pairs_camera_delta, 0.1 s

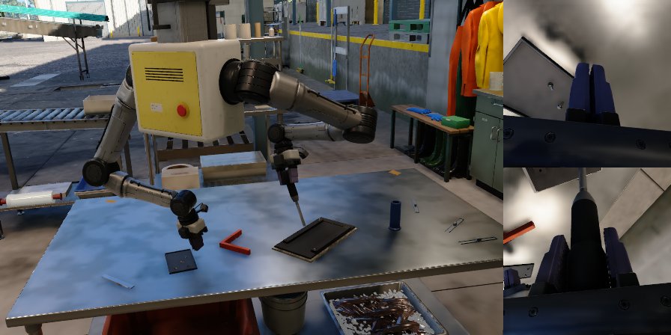R 133 47 1681, 16 98 -13, 74 -20 -64, 35. L -193 277 1682, 24 89 38, 79 5 -61, 2. Base. Camera 819, -5 -95 -31

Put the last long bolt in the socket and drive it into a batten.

R: position x=-13 y=-40 z=+33 rotation rx=+3.2 ry=-0.2 rz=+3.3 grip=-35 | L: position x=+28 y=-25 z=+30 rotation rx=-7.3 ry=-3.6 rz=-3.8 grip=+2 | base forward=+0 left=+0 turn_left=+0.0
